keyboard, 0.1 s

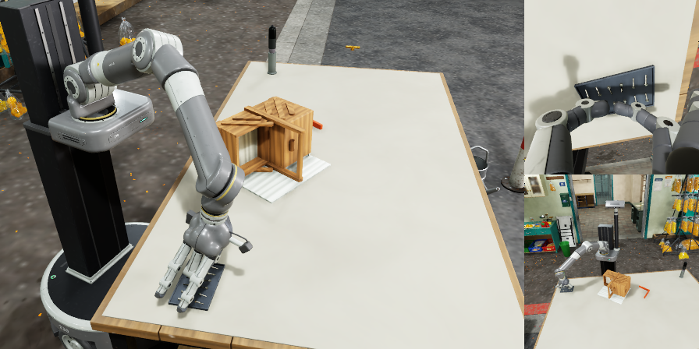R -142 813 819, -20 98 6, -49 -4 -87, 6, tips 0 -15 158, 30 125 157, 0 13 160, -30 125 157. Base. Camera 855, 0 55 84, 100 0 0

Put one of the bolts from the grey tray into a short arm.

> d4 f5 e1
